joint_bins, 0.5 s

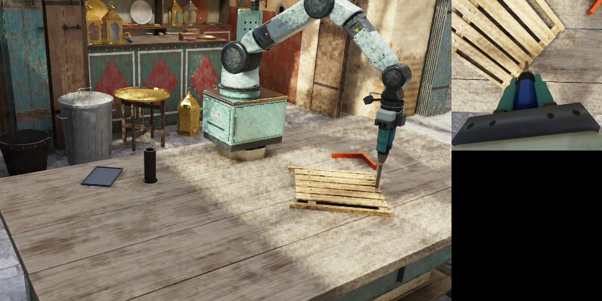R joints -19 50 2 84 -2 47 9, 528 163 170, 0 0 -100, -21 98 0, 32. Camera 1391 -1048 645, -77 54 -35, 56 83 4

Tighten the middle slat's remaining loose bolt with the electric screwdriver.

128 129 128 128 128 128 128 61
